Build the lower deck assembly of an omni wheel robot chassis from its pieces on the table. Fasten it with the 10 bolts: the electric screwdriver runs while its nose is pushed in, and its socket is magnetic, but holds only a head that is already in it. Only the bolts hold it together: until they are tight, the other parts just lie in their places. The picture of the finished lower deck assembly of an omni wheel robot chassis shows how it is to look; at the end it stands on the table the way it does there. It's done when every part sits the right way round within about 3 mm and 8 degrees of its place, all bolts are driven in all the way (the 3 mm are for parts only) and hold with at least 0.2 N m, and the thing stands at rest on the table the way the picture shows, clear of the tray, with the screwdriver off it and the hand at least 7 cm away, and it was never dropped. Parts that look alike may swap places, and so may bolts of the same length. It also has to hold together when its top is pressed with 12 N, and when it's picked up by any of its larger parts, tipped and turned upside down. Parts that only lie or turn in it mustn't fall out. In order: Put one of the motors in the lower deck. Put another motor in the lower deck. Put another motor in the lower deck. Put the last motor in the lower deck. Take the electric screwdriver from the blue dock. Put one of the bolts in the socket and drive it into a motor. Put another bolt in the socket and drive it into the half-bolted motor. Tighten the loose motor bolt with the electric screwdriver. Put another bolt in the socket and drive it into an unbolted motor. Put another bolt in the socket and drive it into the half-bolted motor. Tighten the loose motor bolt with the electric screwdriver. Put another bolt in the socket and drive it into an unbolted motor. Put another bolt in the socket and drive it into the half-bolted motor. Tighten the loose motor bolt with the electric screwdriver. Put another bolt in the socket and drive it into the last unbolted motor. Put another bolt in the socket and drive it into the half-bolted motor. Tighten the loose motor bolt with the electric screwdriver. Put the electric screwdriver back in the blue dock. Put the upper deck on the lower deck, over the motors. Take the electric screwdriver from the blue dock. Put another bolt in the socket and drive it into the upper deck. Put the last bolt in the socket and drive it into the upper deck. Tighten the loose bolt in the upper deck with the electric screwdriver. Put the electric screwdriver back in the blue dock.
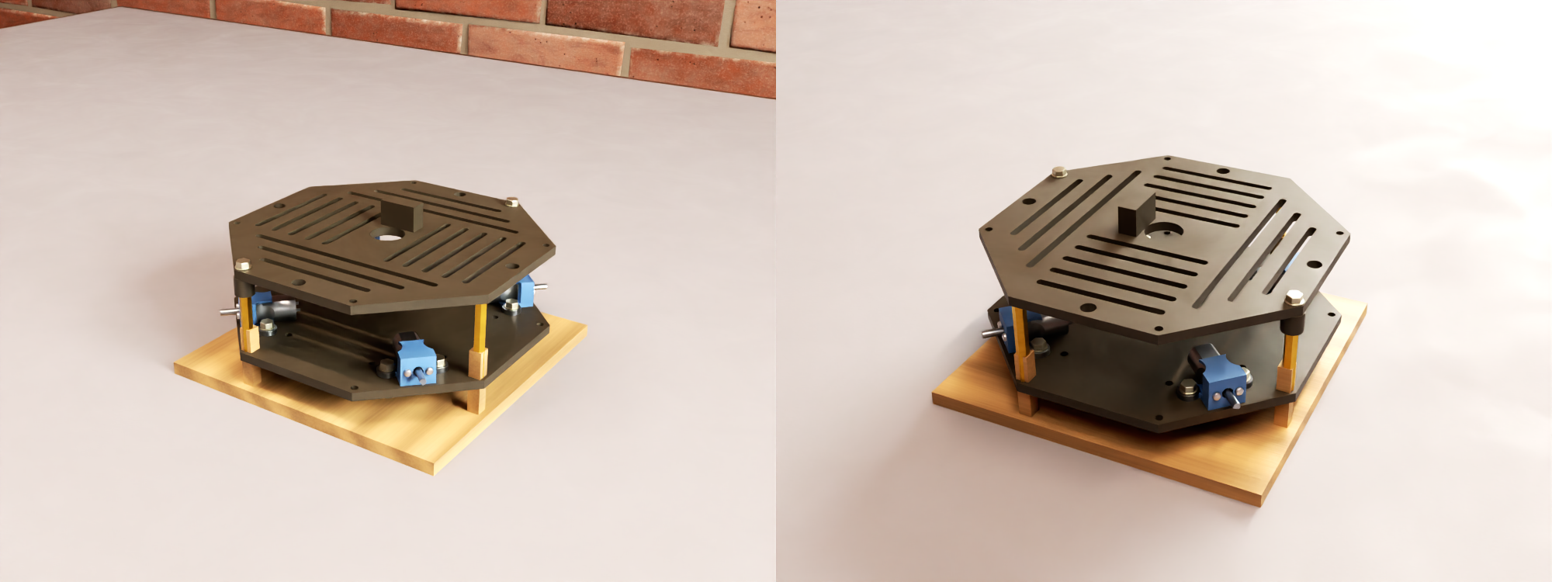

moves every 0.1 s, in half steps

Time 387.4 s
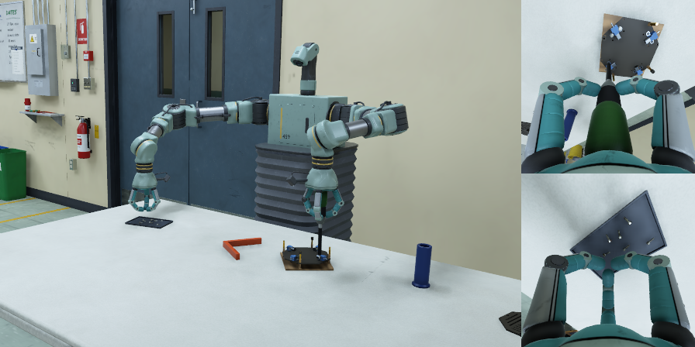C510 R398620708501600500508500400010t500487632i511507632m488507633e416536772 L547594600502600503434499575024t500520631i515489632m481492632e603523639

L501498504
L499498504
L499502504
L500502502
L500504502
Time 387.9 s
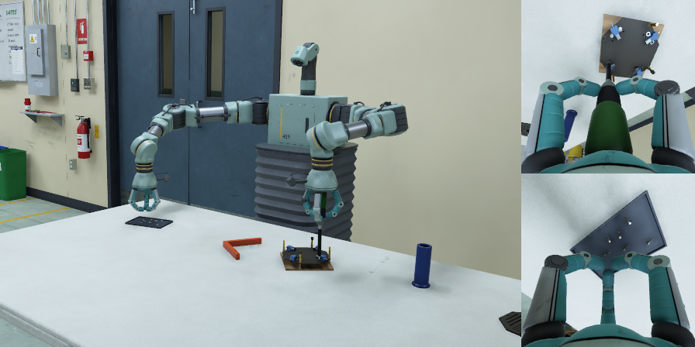C510 R398620708501600500508500400010t500487632i511507632m488507633e416536772 L546595600502600503434499575024t500520631i515489632m481492632e603524639

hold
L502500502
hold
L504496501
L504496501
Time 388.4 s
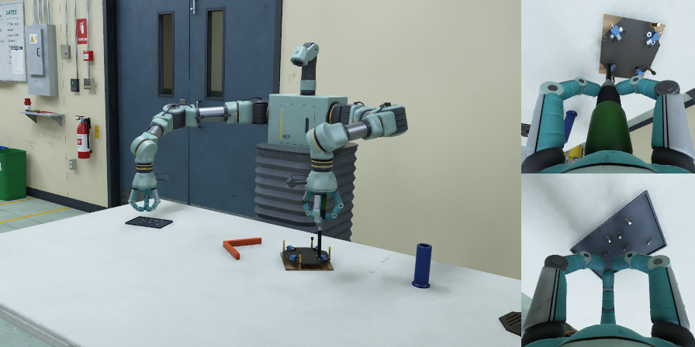C510 R398620708501600500508500400010t500487632i511507632m488507633e416536772 L546595600502600503434499575024t500520631i515489632m481492632e603524639

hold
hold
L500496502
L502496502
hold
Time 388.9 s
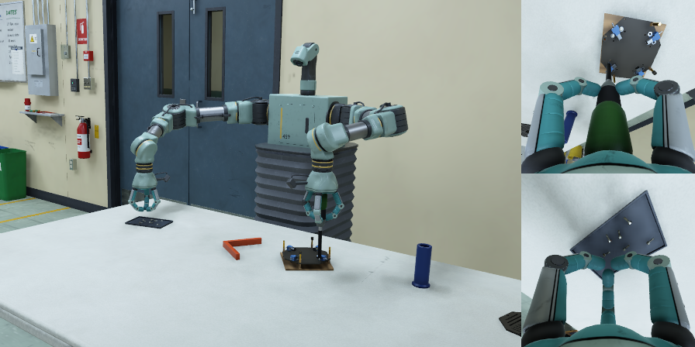C510 R398620708501600500508500400010t500487632i511507632m488507633e416536772 L547596600502600503434499575024t500520631i515489632m481492632e603524639

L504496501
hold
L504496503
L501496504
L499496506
